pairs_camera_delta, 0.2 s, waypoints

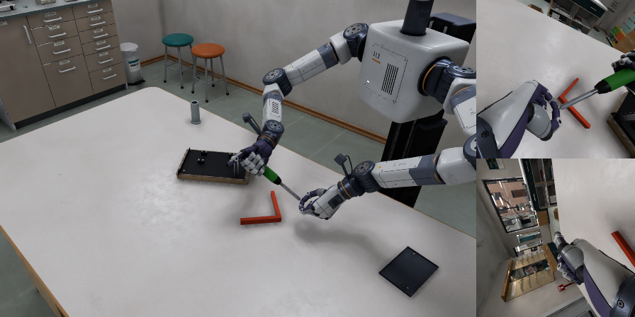R 44 8 1041, 7 13 -99, -67 74 5, 0, tips 54 100 78, 22 34 62, 5 29 63, -11 30 68, -28 41 74. L 199 139 1147, -59 10 80, 50 -74 46, 0, tips 18 -39 106, 19 -52 108, 6 -45 62, -10 -43 56, -22 -42 51. Base. Camera 856, 0 -81 -59

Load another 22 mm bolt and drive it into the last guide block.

R: position x=+0 y=-1 z=-1 rotation rx=+0.3 ry=+0.0 rz=-0.1 thumb thumb_x=+0 thumb_y=+0 thumb_z=+0 index index_x=+0 index_y=+1 index_z=-1 middle middle_x=+0 middle_y=+3 middle_z=-4 ring ring_x=+0 ring_y=+2 ring_z=-4 little little_x=+0 little_y=+0 little_z=-2 | L: position x=+5 y=+3 z=+1 thumb thumb_x=+1 thumb_y=-5 thumb_z=-2 index index_x=+1 index_y=+3 index_z=-2 ring ring_x=+0 ring_y=+0 ring_z=+0 little little_x=+0 little_y=+0 little_z=+0
